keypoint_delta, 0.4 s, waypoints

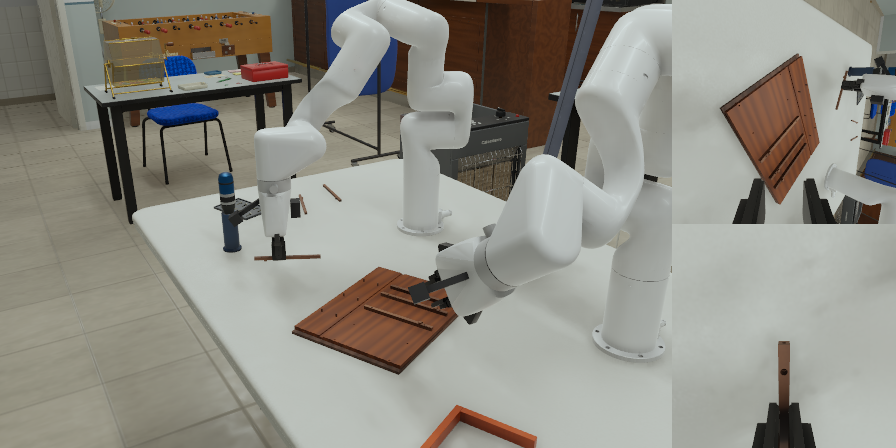R -150 631 1366, 0 100 -1, -7 1 100, 6. L 154 491 895, -37 63 68, -31 -78 55, 27. Camera 688, -1 39 92, 100 3 0

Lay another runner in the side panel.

R495420504552468419550484404 L456514568487397524467407558
